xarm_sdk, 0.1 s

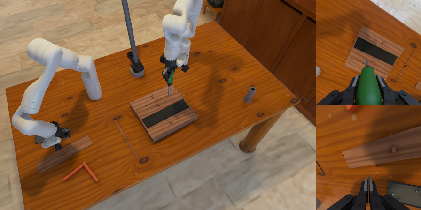R 334 -567 850, -19 30 -94, -18 -95 -27, 2. L 378 40 1074, 1 -3 -100, 50 -86 3, 38. Camera 1078 -391 1966, -51 27 -82, 45 89 1
right.set_servo_cartesian([334.3, -567.2, 849.9, -164.1, 13.6, -7.2])
right.set_gripper_position(16)
left.set_servo_cartesian([378.5, 40.1, 1073.6, 178.3, 0.2, 30.2])
left.set_gripper_position(379)

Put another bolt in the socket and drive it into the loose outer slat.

right.set_servo_cartesian([363.9, -523.6, 852.6, -157.9, 12.4, 3.2])
right.set_gripper_position(0)
left.set_servo_cartesian([378.5, 40.0, 1074.7, 178.3, 0.2, 30.2])
left.set_gripper_position(0)
